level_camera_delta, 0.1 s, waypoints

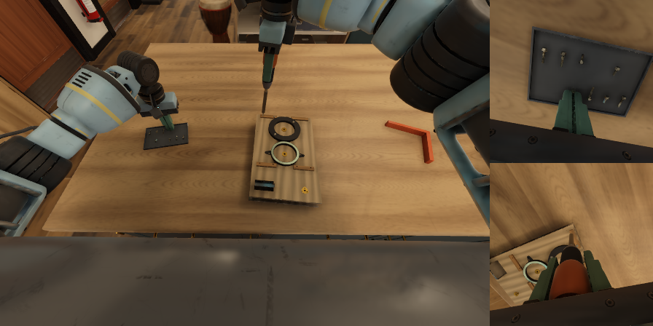R 65 272 453, -2 100 0, 27 0 96, 37. L -268 458 427, 0 100 0, -99 0 -16, 2. Base. Camera 473, 0 86 51, 100 0 0

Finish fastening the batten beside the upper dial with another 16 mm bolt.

R501504501500500501464 L500503500500499500498 B500500500
